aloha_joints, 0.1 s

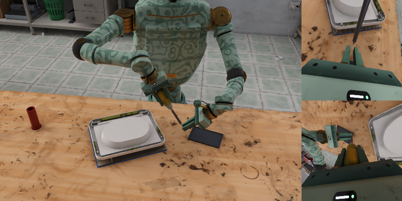R joints 94 39 -83 103 117 -77 79, 510 -65 216, 9 49 -86, 11 -87 -49, 33. L joints 50 16 -38 76 108 -100 144, 524 26 76, -12 -71 -69, -99 17 0, 11. Torso joints 284. Base. Camera 1461 -178 937, -80 4 -60, 5 100 0
[0.872, 0.273, -0.659, 1.334, 1.885, -1.747, 2.520, 0.10, 1.633, 0.676, -1.454, 1.803, 2.037, -1.340, 1.378, 0.30, 0.284, 0.000, 0.000, 0.000]

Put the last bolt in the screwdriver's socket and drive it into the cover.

[0.872, 0.273, -0.659, 1.334, 1.885, -1.746, 2.520, 0.10, 1.645, 0.685, -1.450, 1.808, 2.055, -1.352, 1.380, 0.00, 0.284, 0.000, 0.000, 0.000]
